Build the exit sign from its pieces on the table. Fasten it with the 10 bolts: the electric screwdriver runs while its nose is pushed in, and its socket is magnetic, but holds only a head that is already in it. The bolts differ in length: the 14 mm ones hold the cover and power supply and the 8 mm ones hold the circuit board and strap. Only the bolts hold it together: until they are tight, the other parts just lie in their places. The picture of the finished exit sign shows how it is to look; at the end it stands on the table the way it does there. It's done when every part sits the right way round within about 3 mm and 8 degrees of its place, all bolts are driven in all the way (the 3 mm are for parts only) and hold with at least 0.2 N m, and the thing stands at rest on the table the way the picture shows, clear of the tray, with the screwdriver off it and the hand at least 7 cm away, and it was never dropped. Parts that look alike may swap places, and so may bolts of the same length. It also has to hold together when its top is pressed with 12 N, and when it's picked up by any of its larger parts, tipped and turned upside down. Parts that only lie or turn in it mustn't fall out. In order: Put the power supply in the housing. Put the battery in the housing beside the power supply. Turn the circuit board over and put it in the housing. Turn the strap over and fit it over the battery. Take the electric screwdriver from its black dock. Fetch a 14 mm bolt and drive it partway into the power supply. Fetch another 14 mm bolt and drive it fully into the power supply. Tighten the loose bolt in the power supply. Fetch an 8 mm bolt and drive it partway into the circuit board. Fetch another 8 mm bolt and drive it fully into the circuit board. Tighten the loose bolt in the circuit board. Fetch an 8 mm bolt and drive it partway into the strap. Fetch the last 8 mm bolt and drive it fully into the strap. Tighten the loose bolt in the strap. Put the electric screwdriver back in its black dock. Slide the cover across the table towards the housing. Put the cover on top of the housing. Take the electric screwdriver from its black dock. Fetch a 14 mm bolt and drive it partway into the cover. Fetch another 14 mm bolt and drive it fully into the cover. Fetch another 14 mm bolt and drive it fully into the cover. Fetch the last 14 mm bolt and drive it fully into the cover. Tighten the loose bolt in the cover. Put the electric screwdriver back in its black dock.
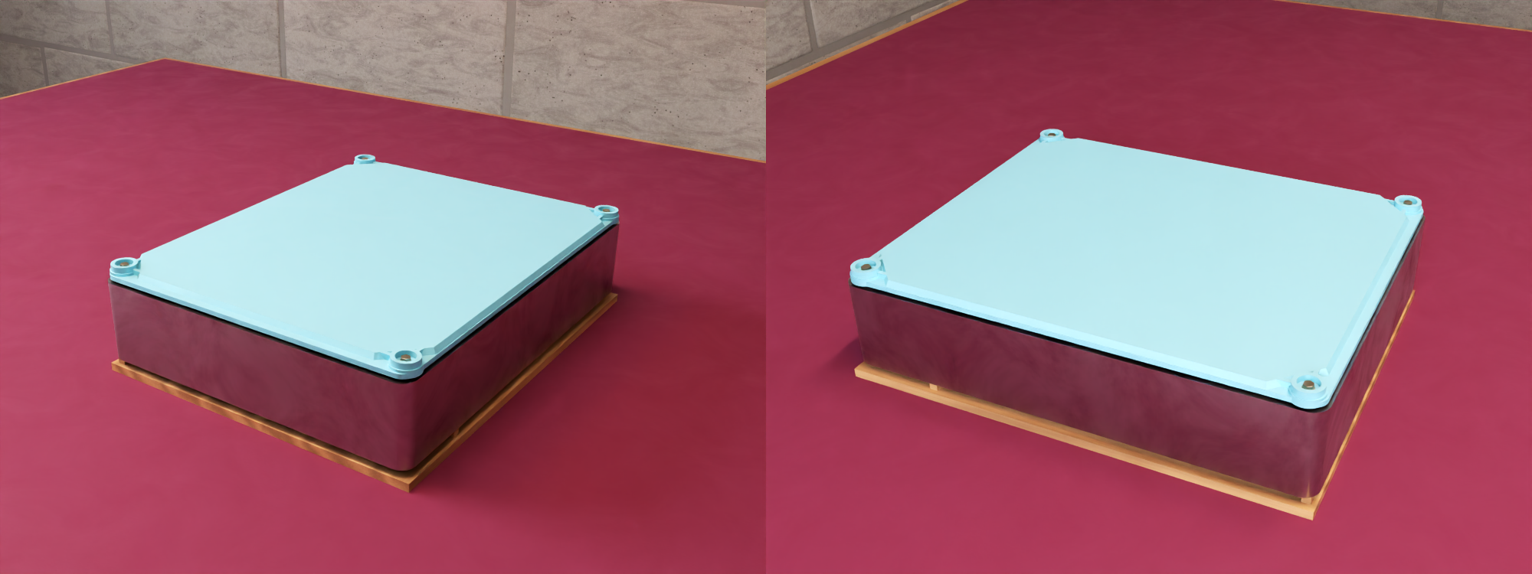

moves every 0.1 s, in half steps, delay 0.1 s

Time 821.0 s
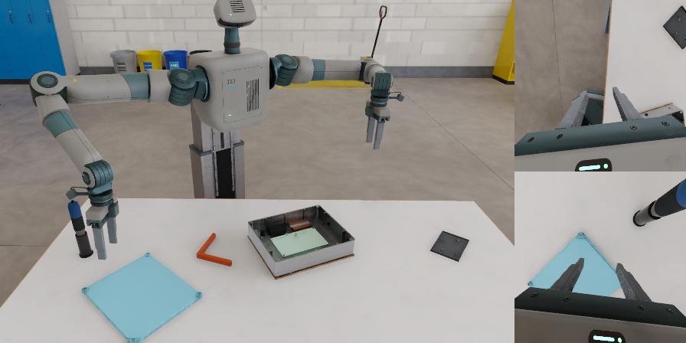C527 R378700499497600495507506600078e334585552 L620664622500600500517500401060e627604706

R496492530507512493500
R496494518504508496500
R497496511503504497500
hold
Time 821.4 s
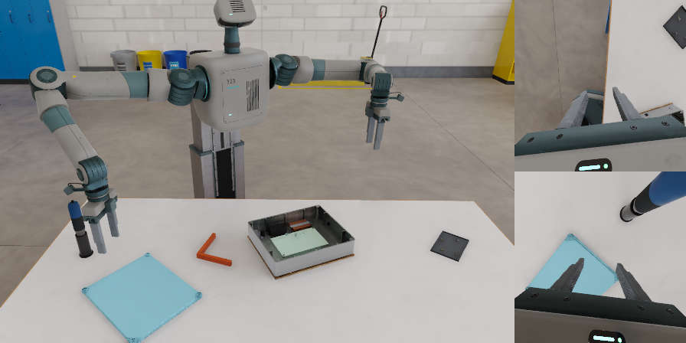C527 R377698504501600499515501599078e332582557 L620664622500600500517500401060e627604706

hold
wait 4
R501498501
R503498500
B500500499
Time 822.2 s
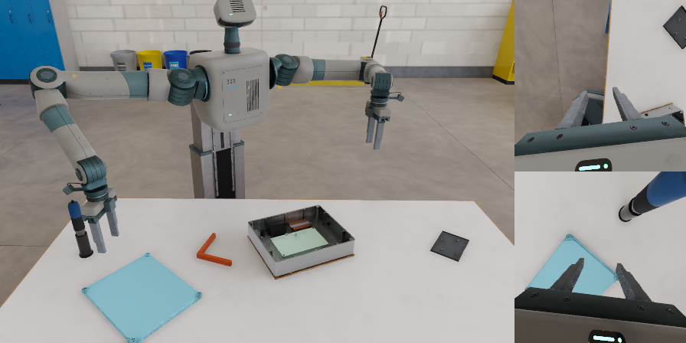C527 R377698504502600499515501599078e332581557 L620664622500600500517500401060e627604706

R504498499 B500500497
R507500496500498500500 B500500496
R510500496 B500500496
R511500494500496500500 B500500496
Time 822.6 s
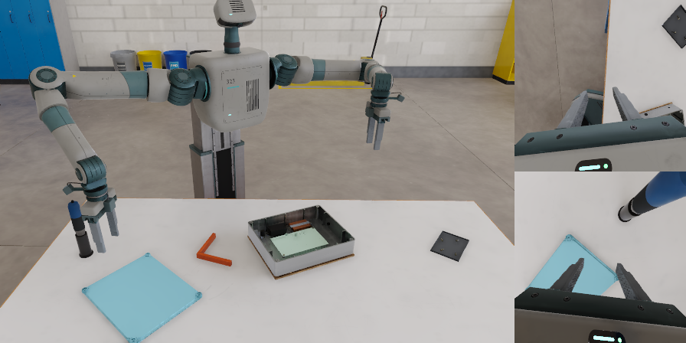C527 R377698504502600499515500599078e331582557 L620664621500600500516500401060e628604705

R514498494 B500500495
R517498491 B500500493
R518498490500496500500 B500500492
R520498489 B500500492
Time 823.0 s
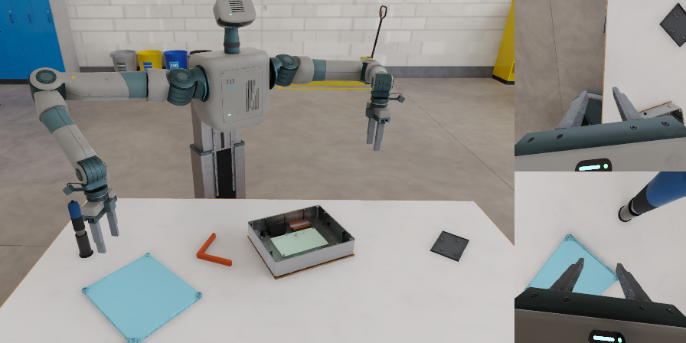C527 R377699504501600499515500599078e330583558 L620664618500600500514500401060e629604703

R521498487500494500500 B500500492
R524498487 B500500491
R525498486500494500500 B500500490
R528498483 B500500489
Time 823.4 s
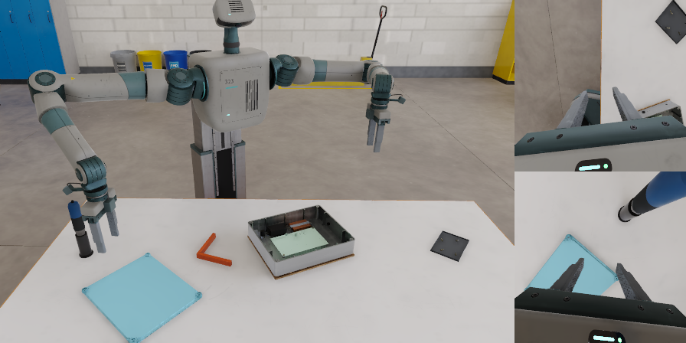C527 R377698504501600500515500599078e329585558 L619664614500600500512500401060e630604699

R531498483500494500500 B500499488
R532498481499494499500 B500499488
R532500481499492499500 B500500487
R535498481500492500500 B500500486
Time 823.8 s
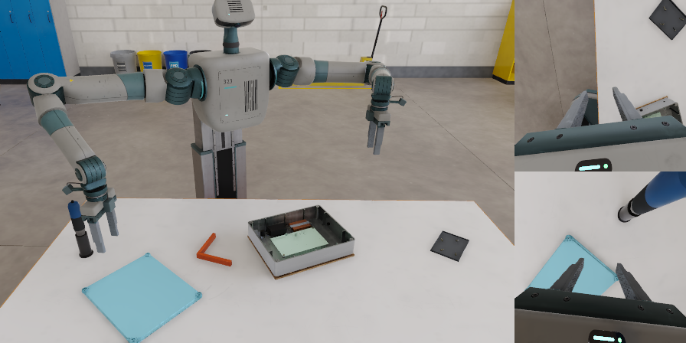C527 R377698504502600500515500599078e327588559 L617664609500600500508500400060e631604693

R538498479499492501500 B500500485
R542498477499492501500 B500500485
R541498476500492500500 B500500485
R544498476500492500500 B500500484
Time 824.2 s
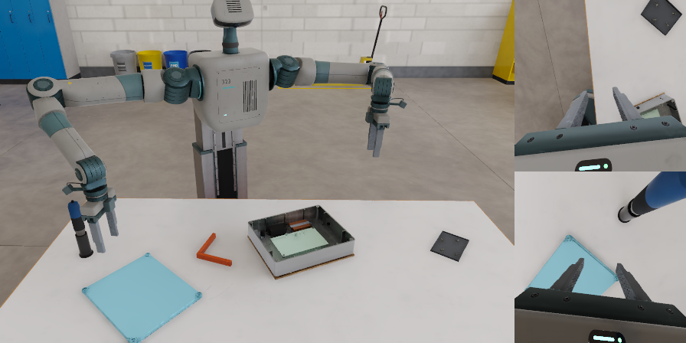C527 R376699505501600499515500599078e326591561 L616664603500600500504500400060e633604686

R544498476500492500500 B500500483
R548500474500492500500 B500500482
R548498471499490499500 B500499482
R551498471499490499500 B500499481
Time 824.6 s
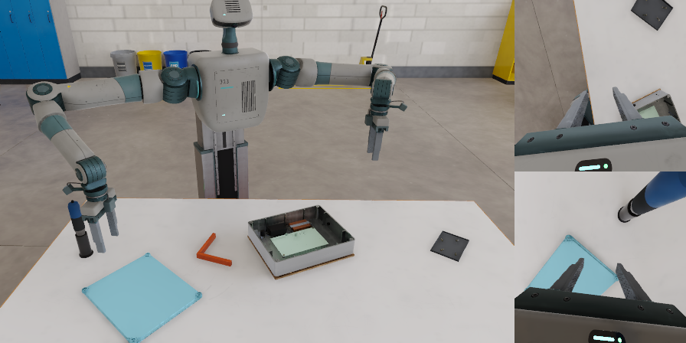C527 R377698505501600500515500599078e324595562 L613664595500600500499500400060e635604677

R551498471500490500500 B500500481
R551498471500490500500 B500500480
R555498470500490500500 B500500480
R556498468500488500500 B500500479
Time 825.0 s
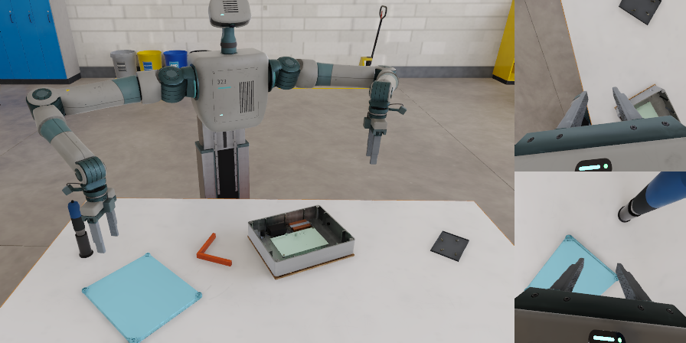C527 R376698505502600500515500599078e322600563 L609664587500600500493500400060e636604667

R558500467500488500500 B500500479
R558498467499488501500 B501500478
R559498466500488500500 B501500478
R561498467499488499500 B500499478
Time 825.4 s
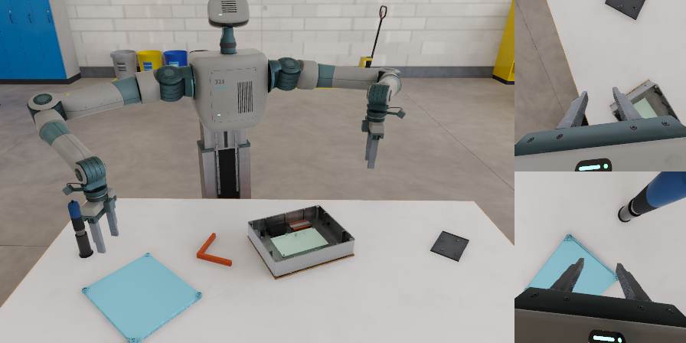C527 R377699504501600500515500599078e321605564 L605664578500600500487500401060e637604656

R562498466499488499500 B500499477
R561498467497488500500 B500500476
R563498464499488501500 B500500476
R565498463500488500500 B500500477
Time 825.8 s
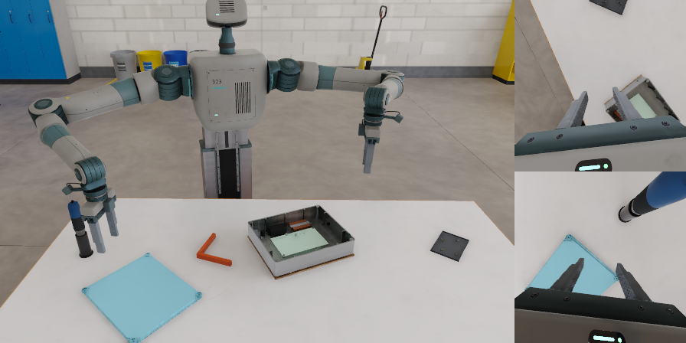C527 R376699504502600499515500599078e321610566 L600664568500600500480500402060e637604645

R566498461500488500500 B500500476
R565498463500488500500 B500499476
R566498464500488500500e542518440 B500499475
R566498464500488500500 B500500475
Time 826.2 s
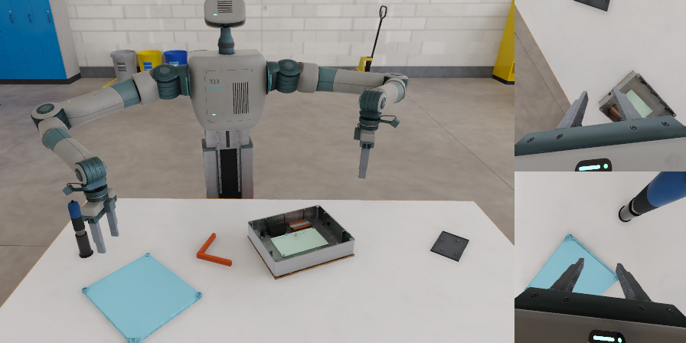C527 R377698504501600500515500599078e321614567 L593664559500600500473500404060e636604632

R568500463500486500500 B500500475
R569498461500486500500 B500500475
R569498461500486500500 B500500475
R568498460497486500500 B500500475
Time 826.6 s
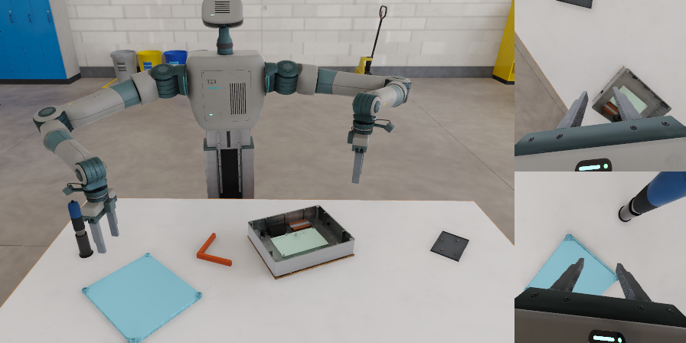C527 R377699504501600500515500599078e322617568 L586664549500600500466500406060e634604620

R569498461497488500500 B500499475
R568498463499488499500 B500499474
R568498463500488500500 B500500474
R568498463500486500500 B500500474
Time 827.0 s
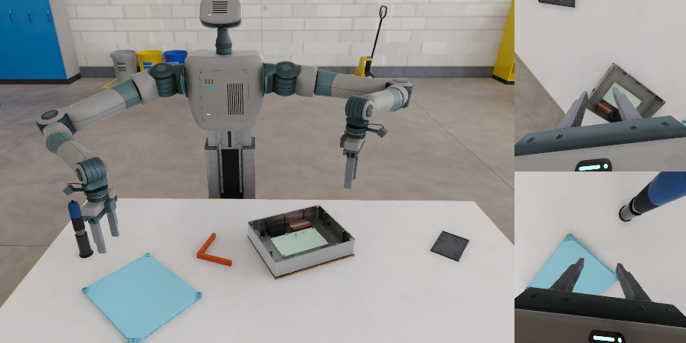C527 R377699504501600499515500599078e323620570 L578664540500600500458500409060e631604607

R570498463500486500500 B500500475
R569498461500486500500 B500499475
R569498461499486499500 B500499475
R569498461497486500500e551504443 B500500475
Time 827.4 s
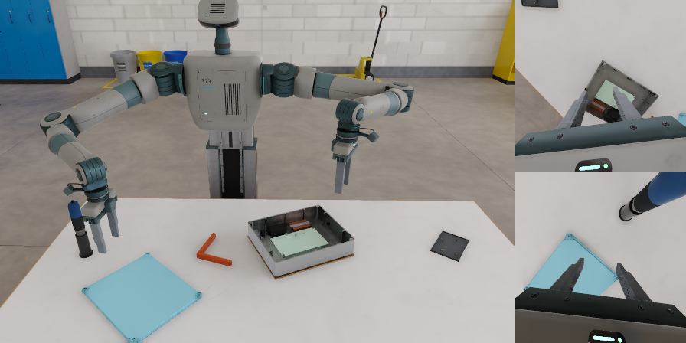C527 R378699504501600500514500599078e325623571 L569664532500600500452500412060e627604594

R568498463497486500500 B500500475
R568498463499488501500 B500500475
R568498463500488500500 B500500475
R565500463500488500500 B500500475
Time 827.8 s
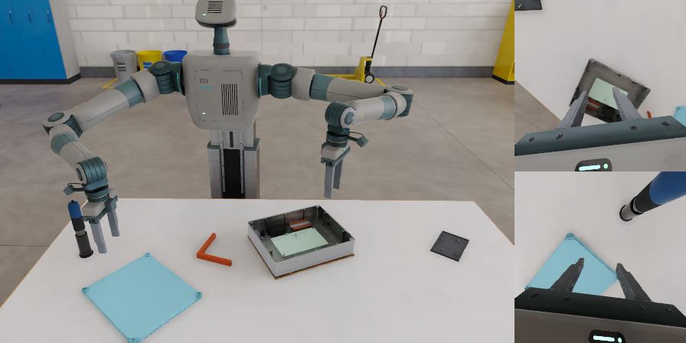C527 R378698504501600499514501599078e327624573 L560664525500600500445500416060e623604582

R565498463500488500500 B501499476
R563498464500486500500 B501499476
R563498464499488499500 B500500476
R563498467499488499500 B500500476
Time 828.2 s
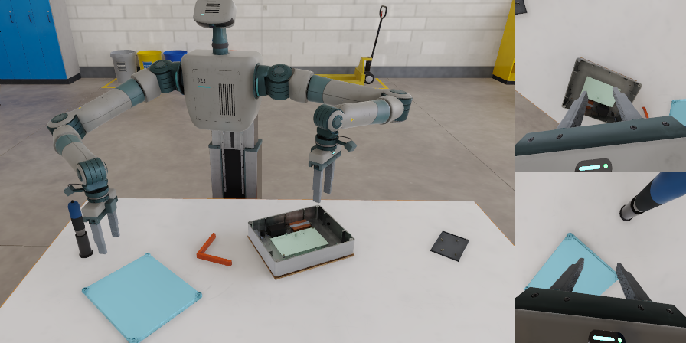C527 R378699503501600500514500599078e330625574 L550664518500600500439500421060e617604571

R563496467497488500500 B500500477
R562496466499488501500 B500500478
R561500467500488500500 B500500478
R559498468500488500500 B500499478
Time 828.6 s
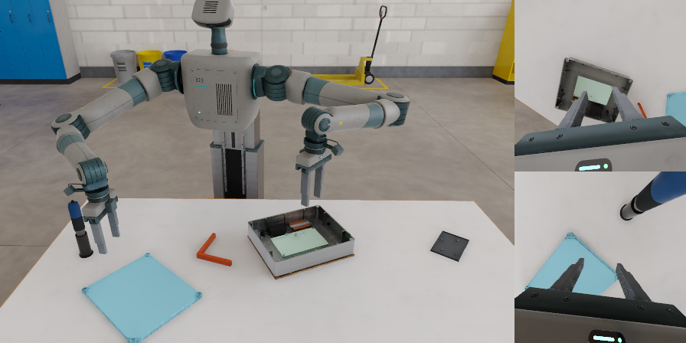C527 R378699503501600499514500599078e332625576 L541664513500600500434500425060e611604561

R556500468500488500500 B500499478
R556498468499488499500 B500500479
R555498470499490499500 B500500479
R556496471499490499500 B500500480
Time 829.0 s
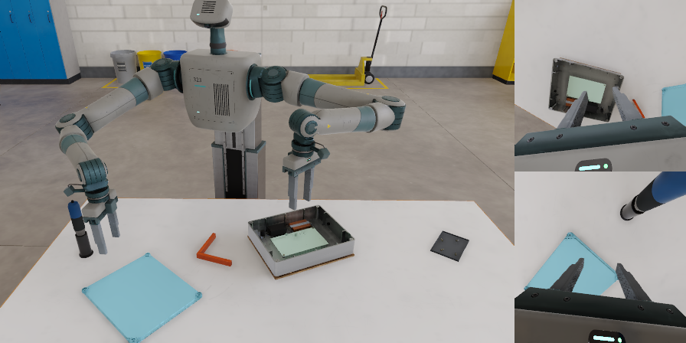C527 R378699503502600500514500599078e335626577 L531664508500600500429500430060e605604551

R554498471499490501500 B500500480
R552498473499490501500 B500500481
R549498473500490500500 B500500481
R548498474500490500500 B500500482
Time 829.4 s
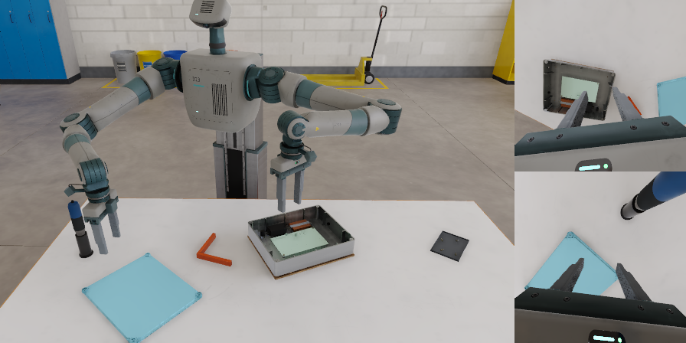C527 R379699503501600500514500599078e338626579 L523664504500600500425500434060e599604543

R546498476500490500500 B500499483
R546498476499490499500 B500499484
R544498476497492500500 B500500484
R542498477497492500500 B500500484
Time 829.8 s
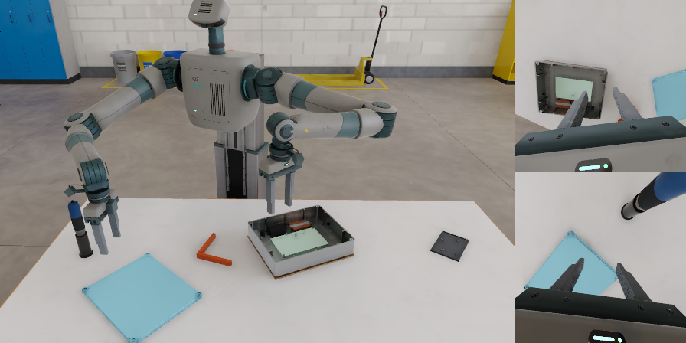C527 R379699503502600500513500599078e341626580 L515664502500600500421500438060e593604536

R542498480499492501500 B500500485
R538498481500492500500 B500500486
R538498481500494500500 B500500486
R534498483500494500500 B500500487
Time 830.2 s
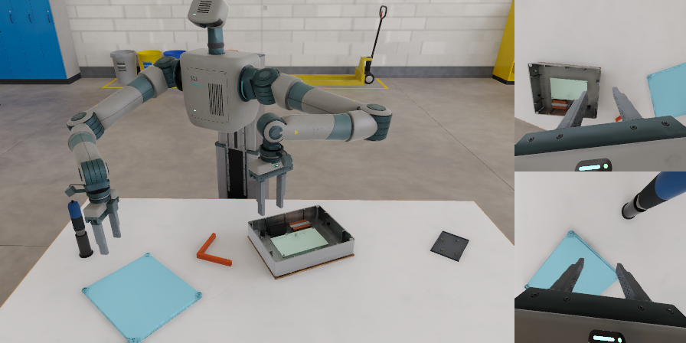C527 R379699503501600499513500599078e344626581 L508664499500600500419500442060e587604531

R534496483500494500500 B500500488
R530496484500494500500 B500500489
R530496484499494499500 B500500489
R527498487499494499500 B500500490
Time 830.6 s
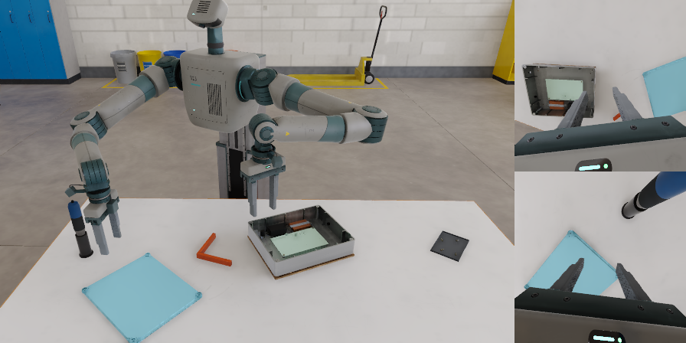C527 R380699502502600500513500599078e347625581 L503664498500600500416500445060e583604526

R525498489 B500500491
R523498489499496501500 B500499492
R521498490499496501500 B500499492
R520498491 B500500493
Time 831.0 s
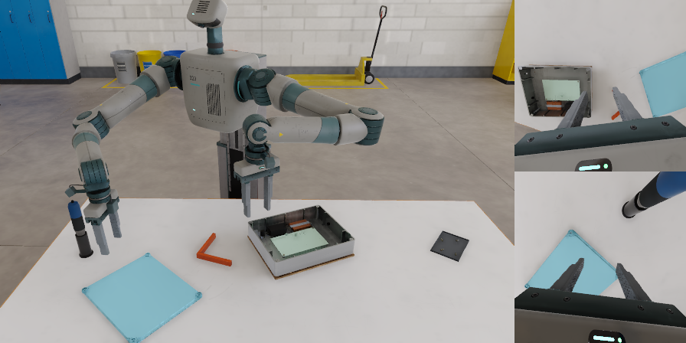C527 R380699502502600500513500599078e348625582 L498664497500600500415500447060e579604523

R516498493500496500500 B500500494
R514498494 B500500495
R513498496 B500500495
R511498497500498500500 B500500496
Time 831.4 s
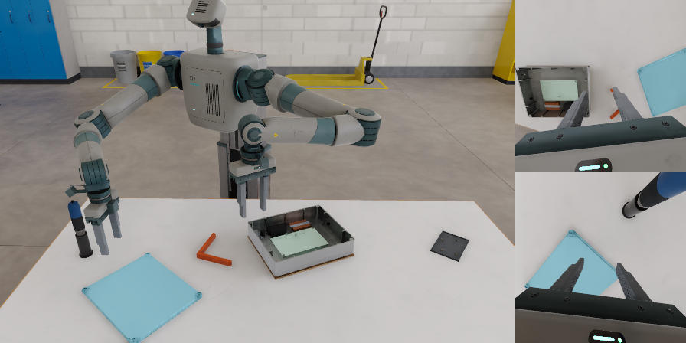C527 R380699502502600500513500599078e350625583 L495664497500600500414500449060e577604521

B500500497
R506496500
R503496500
hold
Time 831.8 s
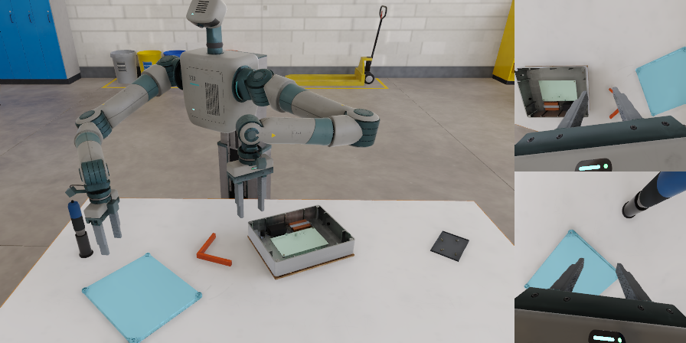C527 R380699502502600500513500599078e351625583 L494664496500600500414500450060e576604520

R501498501
hold
hold
hold
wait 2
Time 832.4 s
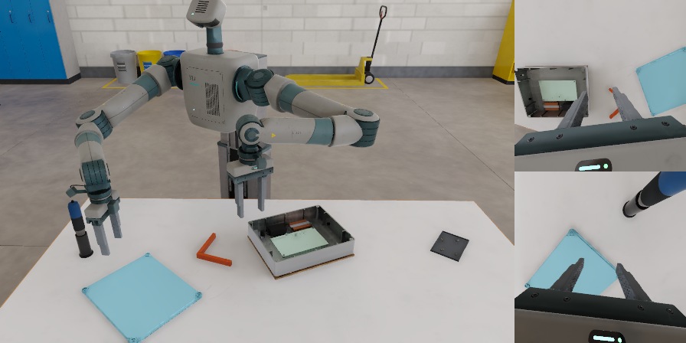C527 R381699502502600500513500599078e351625582 L494664496500600500414500450060e576604520

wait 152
R500500503500502500500 L494502500500508500518
R499502504500506500500 L484510490500522500500
R499506504500510500500 L470522479500540500500
R496508504500514500500 L459532465500558500500
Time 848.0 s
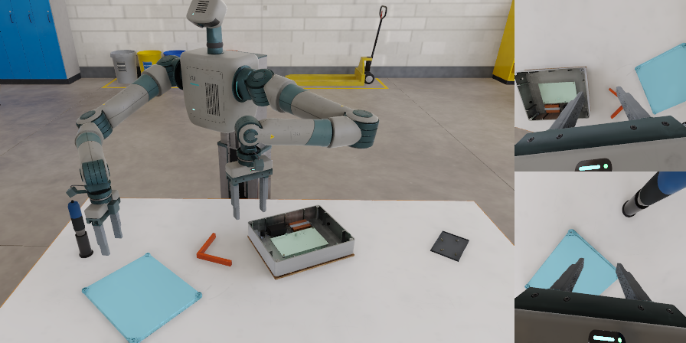C527 R381699502501600500515500599078e351625582 L493665495500600501410500456078e575605519

R494512506500518500500 L450540459500570500500
R494514506500520500500 L447542454497576500500
R494516506500522500500 L446544455497578500500
R493516507500526500500 L447542457497578500500
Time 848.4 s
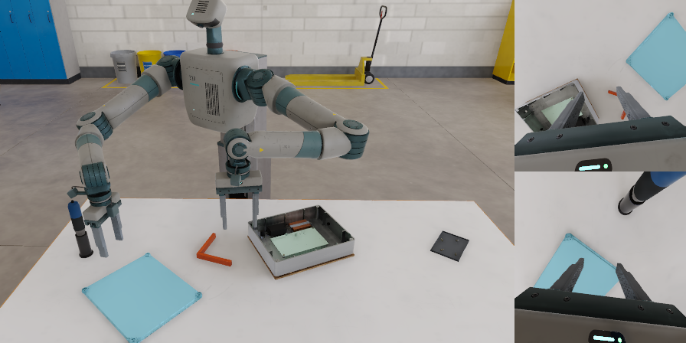C527 R380701502501600500525500597078e351626583 L484672488500600501400500495078e567610514

R493516507500528500500 L447542457497578500500
R490518507500528500500 L447542457499580501500
R490518504501528501500 L445542454499580501500
R489518506500528503500 L445542454499580499500e435524472
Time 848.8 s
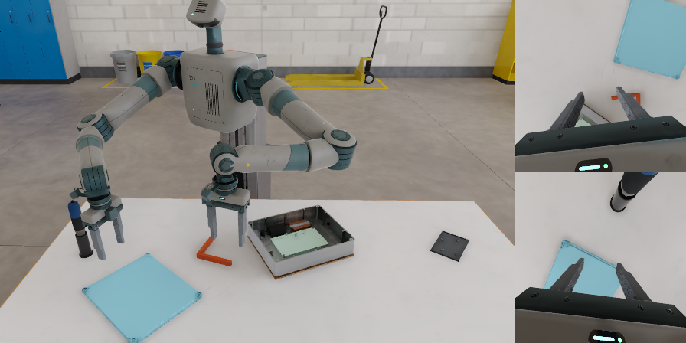C527 R379705503501600500540500592078e351628584 L476680480500600501408499540078e557616509

R492518506499528501500 L443540452497578500500
R490516507500526500500 L443540455497578500500
R492516506500524500500 L445540457499578501500
R493514504500524500500 L447542457497578500500
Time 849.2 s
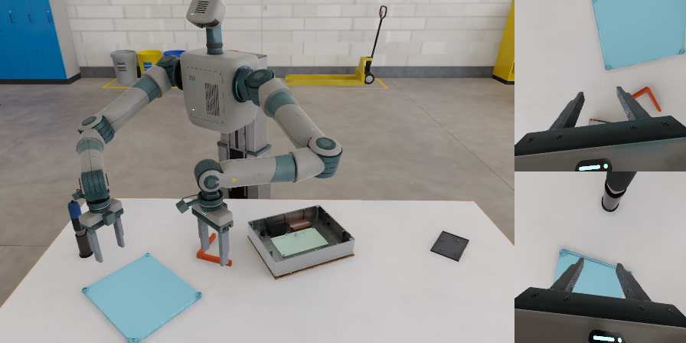C527 R377708503501600500554500584078e351631584 L466687472500600501436499577078e547620505

R496514504500522500500 L447542454497578500500
R496512504500518500500 L446542455497580500500
R496512504500514500500 L446542455499580501500
R499510504499510501500 L446542455499578501500
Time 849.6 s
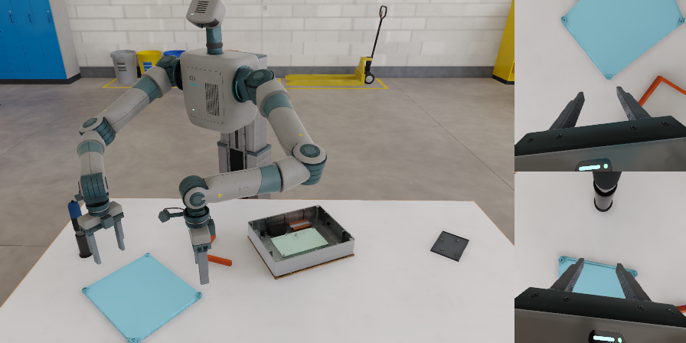C527 R376711503500600500564500577078e352632585 L458695464500600501477499597078e535624501

R501510504 L449544455499578501500
R503510506500504500500 L447544454497578500500
R501508504 L445542454497578500500e414508491
R500506503 L445540454497578500500
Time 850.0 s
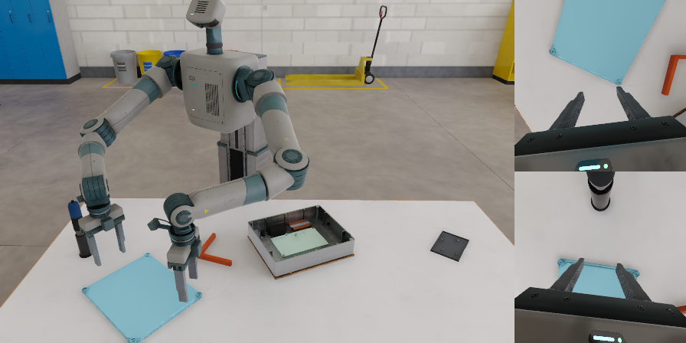C527 R376713504500600500567500574078e352633585 L449703455500600501522499597078e523627499

R500504503 L447538457497574500500
R500502503 L456538465499566501500
L467532476499550501500
R500500503 L483528489
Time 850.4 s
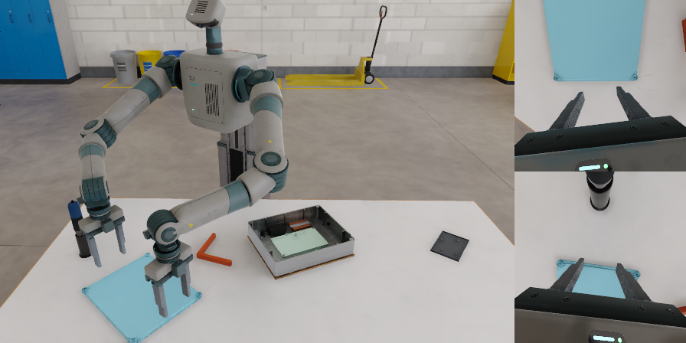C527 R376714504500600500567500574078e353634585 L441710448500600502560499580078e509628498

L494520497496512501500
R500500503 L501514501497504500500
L501506501
L500502503
